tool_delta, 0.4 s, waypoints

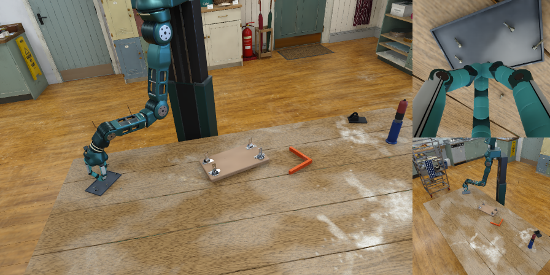R -572 820 949, -8 99 -7, 96 10 27, 0, tips 0 -5 152, 4 2 152, -5 3 151. Base. Camera 870, -6 56 82, 99 11 0

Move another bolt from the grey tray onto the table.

R459527500482501554504t500512493i485491490m515492490
